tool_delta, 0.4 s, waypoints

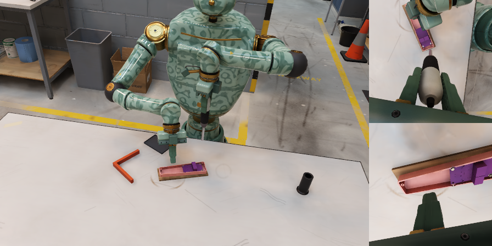R -5 906 932, 8 91 -42, 98 0 19, 0. L 109 661 964, 1 100 0, 41 0 91, 30. Base. Camera 1739, 3 61 79, 100 -5 0

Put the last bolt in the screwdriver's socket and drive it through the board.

R517500486499507486514 L500500499500500500470 B500500500
